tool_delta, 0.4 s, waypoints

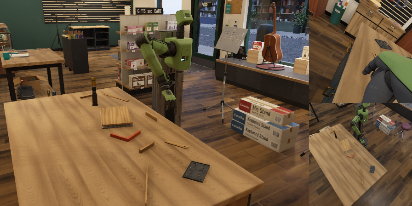R 123 656 1661, 5 100 -7, 37 -8 -93, 70, tips 15 -11 123, 15 104 124, 6 44 75, -10 40 66. Base. Camera 750, 0 34 94, 100 -1 0

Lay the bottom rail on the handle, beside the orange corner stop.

R473471497488503530471t500520494i500478488m500499500r500500500 B500500500
